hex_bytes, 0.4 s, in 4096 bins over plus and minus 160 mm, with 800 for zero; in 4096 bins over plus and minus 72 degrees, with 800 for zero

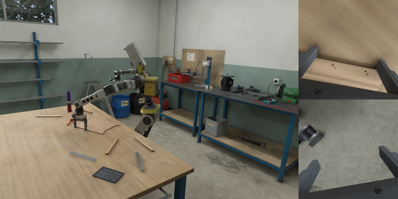R -357 527 2438, 0 100 0, -75 0 67, 110. L -566 693 1676, 0 100 -1, -88 0 47, 110. Base. Camera 708, 1 25 97, 100 -3 0

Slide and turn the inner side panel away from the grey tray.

8008008008008008000005799187F77FA80490B000800800800
